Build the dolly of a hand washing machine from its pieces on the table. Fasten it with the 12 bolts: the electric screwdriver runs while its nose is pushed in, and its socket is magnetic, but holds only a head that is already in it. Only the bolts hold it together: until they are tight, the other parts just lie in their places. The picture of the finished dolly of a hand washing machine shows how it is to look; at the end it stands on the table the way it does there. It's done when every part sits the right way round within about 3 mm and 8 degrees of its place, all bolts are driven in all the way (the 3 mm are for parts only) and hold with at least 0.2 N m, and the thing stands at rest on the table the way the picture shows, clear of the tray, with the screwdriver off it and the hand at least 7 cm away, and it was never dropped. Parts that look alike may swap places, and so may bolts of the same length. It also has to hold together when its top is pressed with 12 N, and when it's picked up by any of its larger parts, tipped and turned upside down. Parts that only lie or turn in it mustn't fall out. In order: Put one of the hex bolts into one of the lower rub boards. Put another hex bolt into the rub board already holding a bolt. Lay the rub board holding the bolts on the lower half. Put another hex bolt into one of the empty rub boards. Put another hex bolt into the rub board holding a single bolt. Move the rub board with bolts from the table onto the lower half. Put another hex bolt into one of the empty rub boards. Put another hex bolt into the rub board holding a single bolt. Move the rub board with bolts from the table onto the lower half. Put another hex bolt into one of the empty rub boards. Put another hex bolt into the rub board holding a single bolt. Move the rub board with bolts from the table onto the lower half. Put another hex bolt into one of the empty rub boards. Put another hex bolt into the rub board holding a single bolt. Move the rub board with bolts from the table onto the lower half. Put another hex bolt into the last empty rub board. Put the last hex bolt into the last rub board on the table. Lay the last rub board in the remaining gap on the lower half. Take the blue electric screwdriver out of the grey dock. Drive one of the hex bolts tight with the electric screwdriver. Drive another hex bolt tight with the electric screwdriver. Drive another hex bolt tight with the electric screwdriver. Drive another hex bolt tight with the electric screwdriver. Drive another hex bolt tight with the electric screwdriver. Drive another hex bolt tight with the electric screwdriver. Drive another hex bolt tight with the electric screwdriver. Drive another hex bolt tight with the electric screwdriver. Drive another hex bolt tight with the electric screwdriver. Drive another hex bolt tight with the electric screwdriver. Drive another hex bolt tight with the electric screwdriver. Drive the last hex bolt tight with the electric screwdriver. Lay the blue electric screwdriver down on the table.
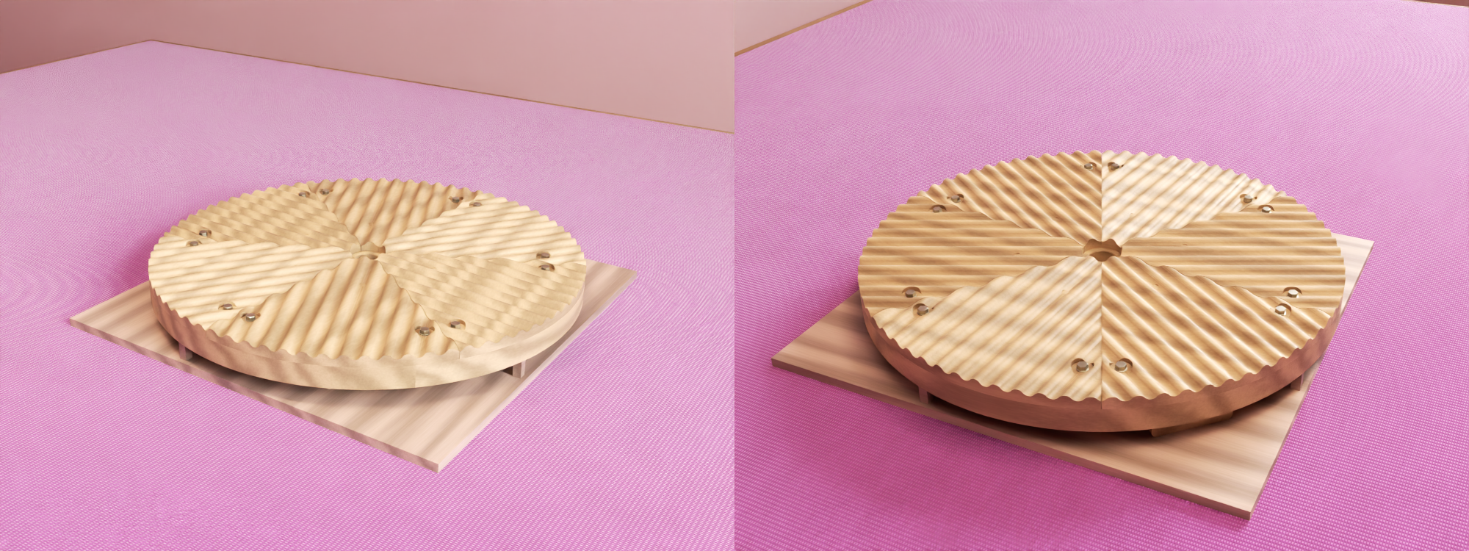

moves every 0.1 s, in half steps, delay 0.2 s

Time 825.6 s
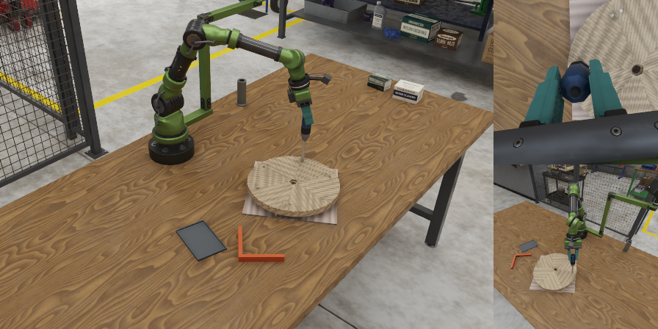C535 R554717633530596501500501400032e463645648

hold
hold
hold
hold
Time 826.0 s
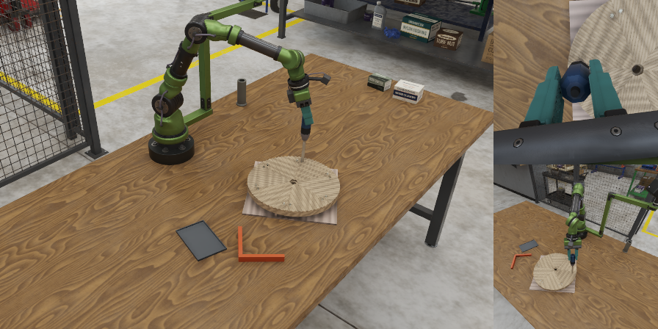C535 R554717633530595501500501400032e464645649

hold
hold
hold
hold
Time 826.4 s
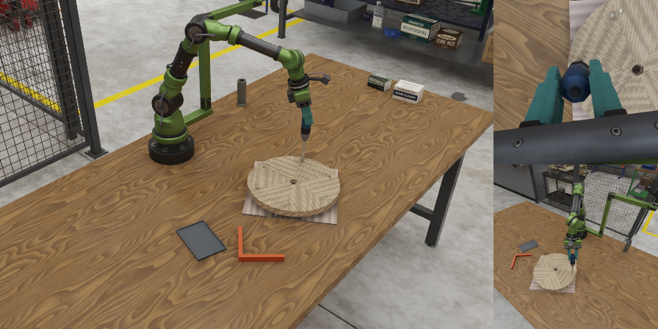C535 R554717633530595501500501400032e464645649

hold
hold
hold
hold
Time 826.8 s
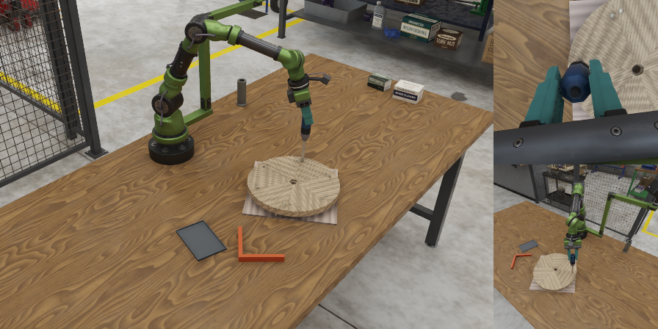C535 R554717633530595501500501400032e464645649

hold
hold
hold
hold
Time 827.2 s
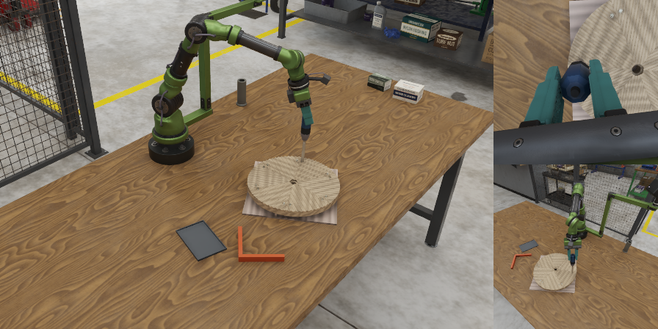C535 R554717633530595501500501400032e464645649

hold
hold
hold
hold
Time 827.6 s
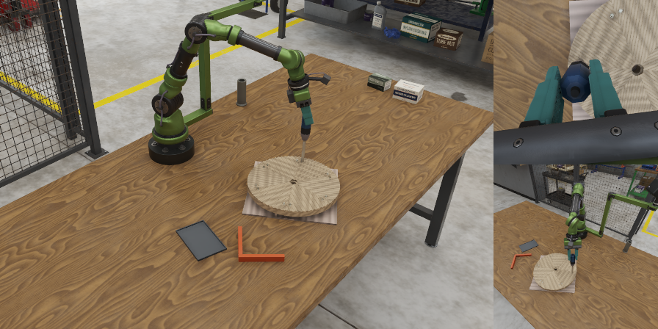C535 R554717633530595501500501400032e464645649

hold
hold
hold
hold
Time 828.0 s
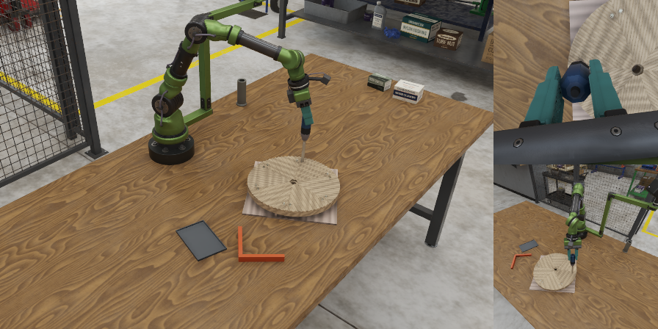C535 R554717633530595501500501400032e464645649

hold
hold
hold
hold
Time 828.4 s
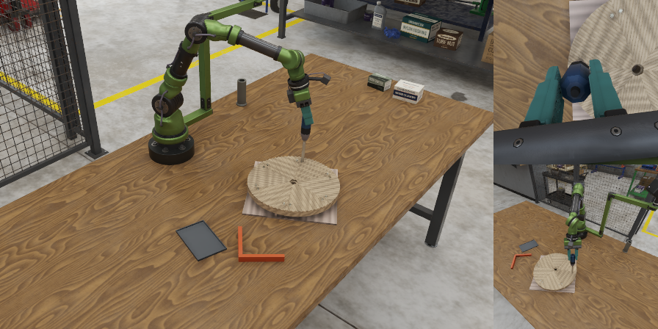C535 R554717633530595501500501400032e464645649

hold
hold
hold
hold
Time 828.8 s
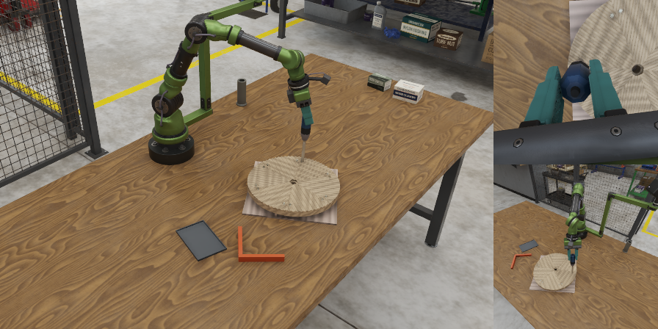C535 R554717633530595501500501400032e464645649

hold
hold
hold
hold
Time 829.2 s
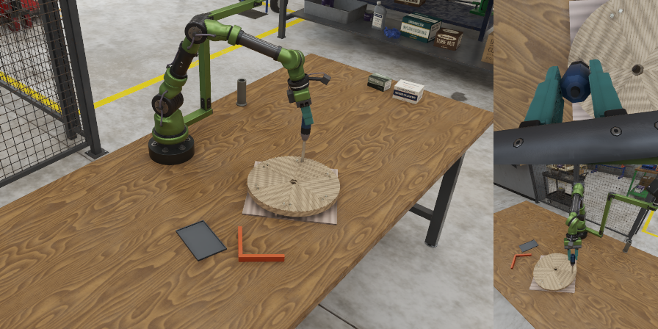C535 R554717633530595501500501400032e464645649

hold
hold
hold
hold
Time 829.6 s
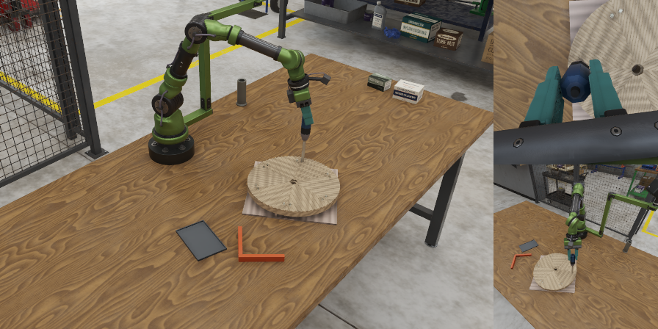C535 R554717633530595501500501400032e464645649

hold
hold
hold
hold
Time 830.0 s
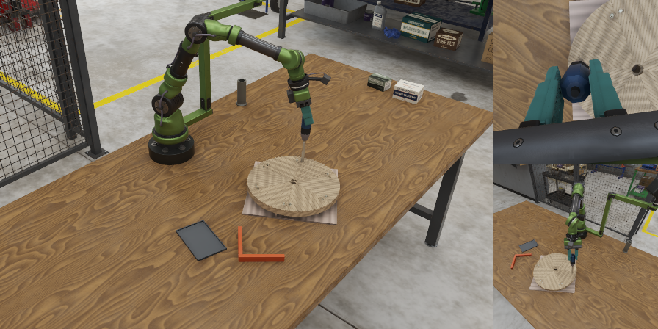C535 R554717633530595501500501400032e464645649

hold
hold
hold
hold
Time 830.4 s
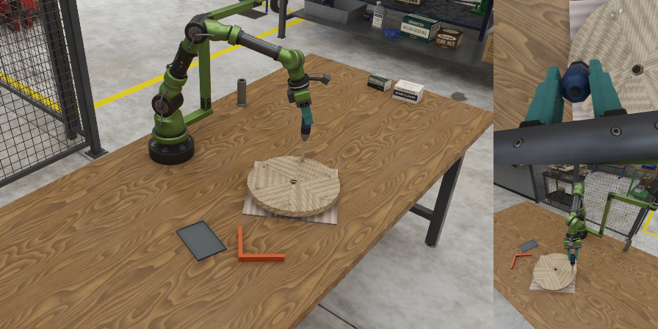C535 R554717633530595501500501400032e464645649

hold
hold
hold
hold
